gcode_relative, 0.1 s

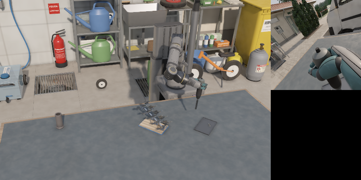R 484 -20 1032, -24 90 -38, 97 20 -12, 0, tips 13 31 103, 18 45 104, 4 42 104. Base. Camera 1722 -810 1843, -82 25 -52, 28 96 1

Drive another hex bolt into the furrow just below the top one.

G91 G1 X0.5 Y15.6 Z-8.2 A0.2 B0.0 C2.7 S0.0
